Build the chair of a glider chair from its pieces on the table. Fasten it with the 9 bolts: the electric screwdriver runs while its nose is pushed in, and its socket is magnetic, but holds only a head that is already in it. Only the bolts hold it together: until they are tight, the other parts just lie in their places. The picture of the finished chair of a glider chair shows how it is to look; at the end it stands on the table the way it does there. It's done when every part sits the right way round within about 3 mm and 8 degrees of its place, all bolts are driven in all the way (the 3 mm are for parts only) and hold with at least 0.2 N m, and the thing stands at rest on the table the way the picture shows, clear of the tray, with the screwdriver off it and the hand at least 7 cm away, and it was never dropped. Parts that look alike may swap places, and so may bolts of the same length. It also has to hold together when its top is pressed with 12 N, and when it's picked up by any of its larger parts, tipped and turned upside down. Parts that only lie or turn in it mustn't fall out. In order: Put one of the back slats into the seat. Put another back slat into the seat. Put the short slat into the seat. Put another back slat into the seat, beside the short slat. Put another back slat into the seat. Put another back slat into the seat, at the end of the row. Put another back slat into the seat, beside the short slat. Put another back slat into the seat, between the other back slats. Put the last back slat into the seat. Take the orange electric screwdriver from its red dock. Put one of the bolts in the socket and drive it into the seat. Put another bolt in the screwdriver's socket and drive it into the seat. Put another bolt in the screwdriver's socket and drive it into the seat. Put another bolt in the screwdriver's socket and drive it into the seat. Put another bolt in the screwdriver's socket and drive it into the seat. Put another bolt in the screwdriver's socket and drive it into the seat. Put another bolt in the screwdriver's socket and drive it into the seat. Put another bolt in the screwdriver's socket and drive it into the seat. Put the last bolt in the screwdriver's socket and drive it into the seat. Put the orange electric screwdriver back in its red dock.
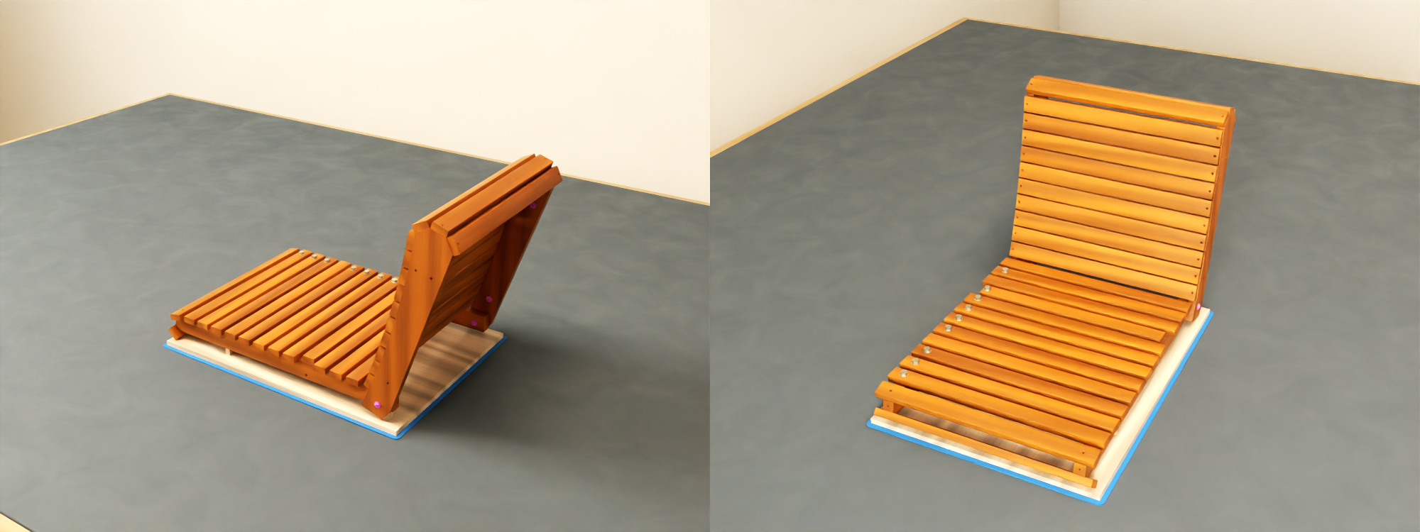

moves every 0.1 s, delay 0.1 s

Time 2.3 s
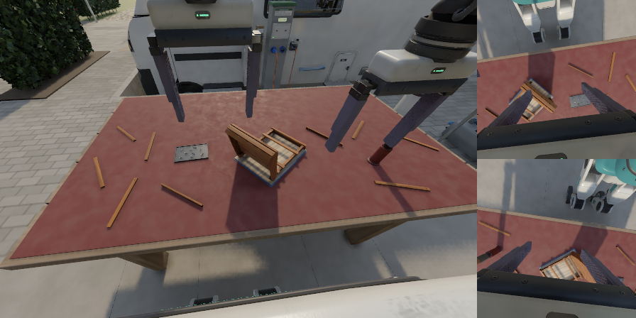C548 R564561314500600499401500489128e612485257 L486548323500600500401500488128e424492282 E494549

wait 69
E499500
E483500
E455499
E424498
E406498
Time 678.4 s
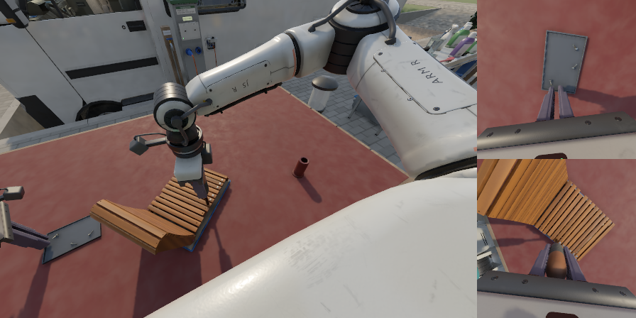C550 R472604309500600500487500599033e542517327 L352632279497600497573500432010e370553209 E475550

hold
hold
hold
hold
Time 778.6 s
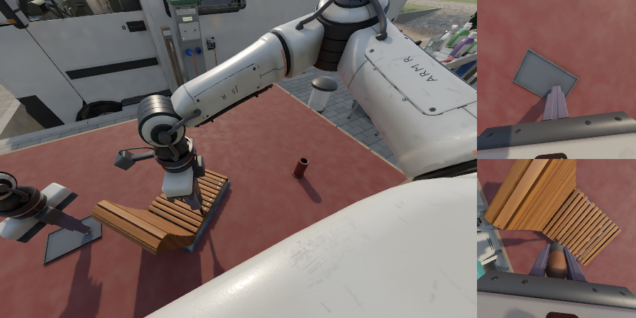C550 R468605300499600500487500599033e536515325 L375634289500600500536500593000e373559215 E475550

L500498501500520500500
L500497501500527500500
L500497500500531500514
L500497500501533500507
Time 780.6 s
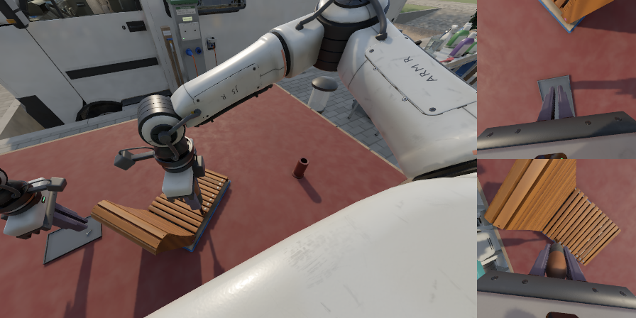C550 R468605300499600500487500599033e536515325 L378628290499600503542503409008e371554214 E475550

L503500502500533501505
L503500502500533501497
L504501502500533501500
L503502502500533501500
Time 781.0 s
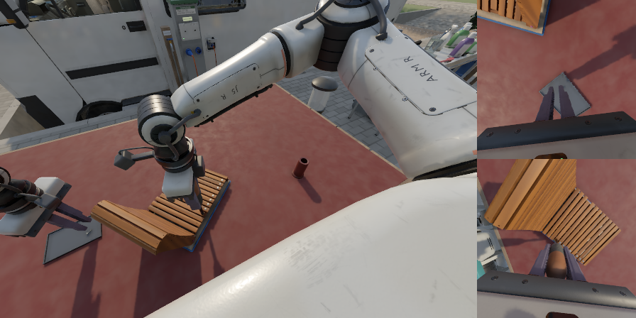C550 R468605300499600500487500599033e536515325 L379628291499600503494503400012e371552215 E475550

L503502502500533501500
L503501502501533501500
L503501502501533501500
L502502502500533502500
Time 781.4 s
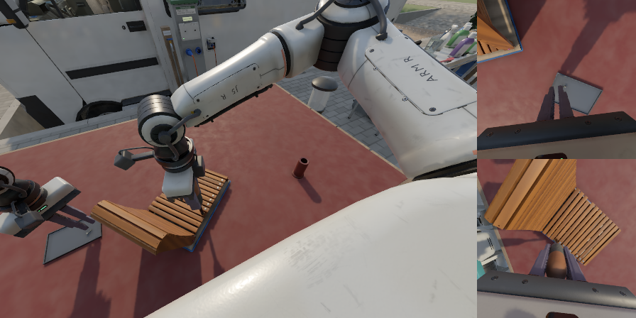C550 R468605300499600500487500599033e536515325 L381628292500600504447503416010e371552215 E475550

L503502502500533502500
L503502501500533502500
L502502501500533502500
L502502502500530501500
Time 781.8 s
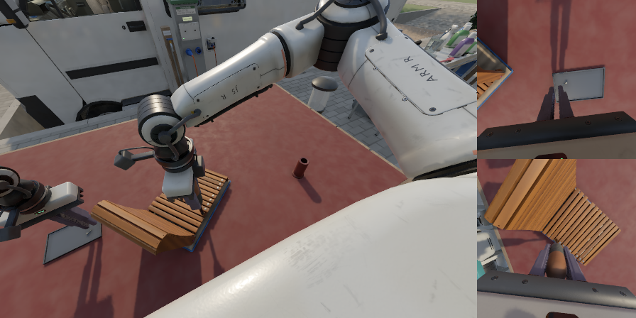C550 R468605301499600500487500599033e536515325 L382629292499600505410501457010e371552216 E475550

L502501502500526501500
L501501501500519501500
R501505500 L501500500500512501500
L501500500500506500500
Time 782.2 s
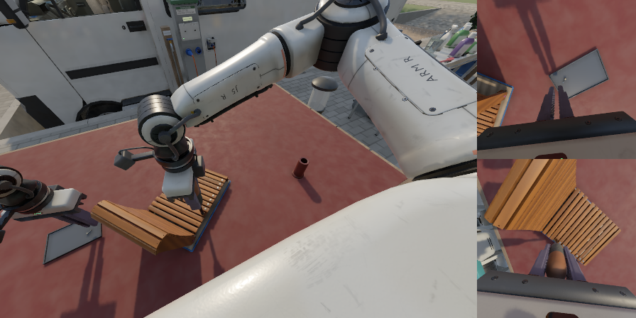C550 R468605300499600500487500599033e536515325 L382630293499600505401500484010e371552216 E475550

hold
hold
hold
hold
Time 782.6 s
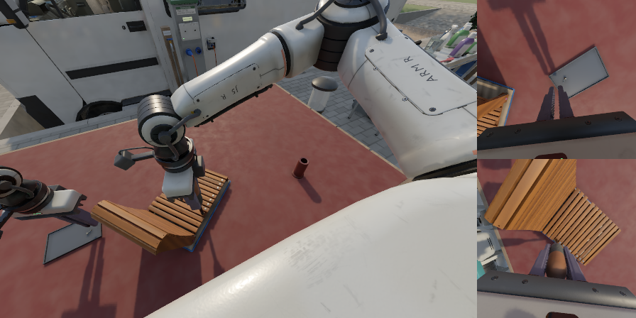C550 R468605300499600500487500599033e536515325 L383629293499600505401500488010e371551216 E475550

hold
hold
hold
hold
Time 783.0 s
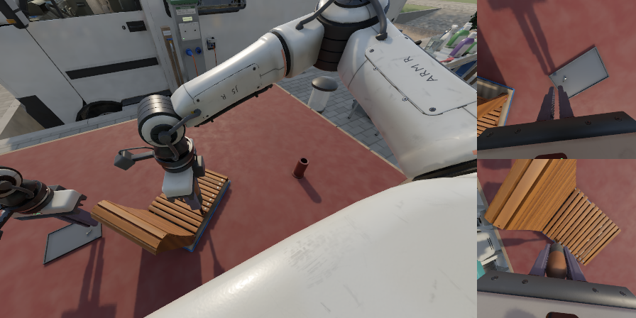C550 R468605300499600500487500599033e536515325 L383629293499600505401500487010e371551216 E475550

hold
hold
hold
hold
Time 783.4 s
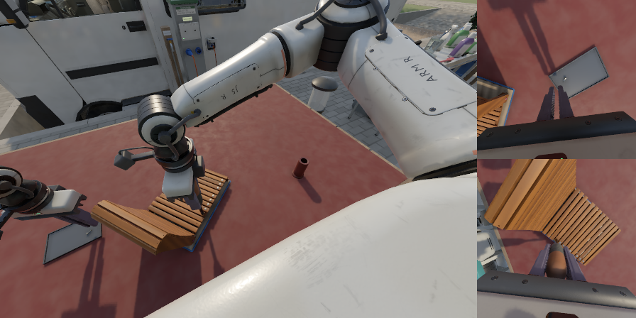C550 R468605300499600500487500599033e536515325 L383629293499600505401500487010e371551216 E475550

hold
hold
hold
hold
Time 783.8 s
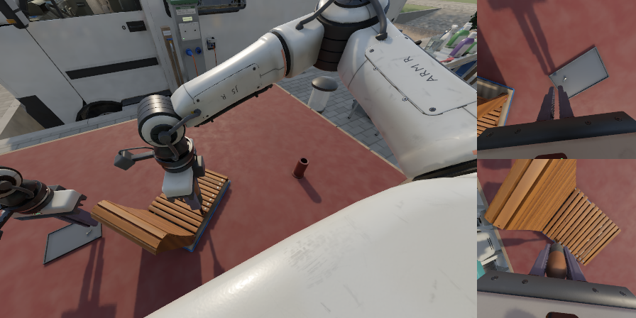C550 R468605300499600500487500599033e536515325 L383629293499600505401500487010e371551216 E475550

hold
hold
hold
hold
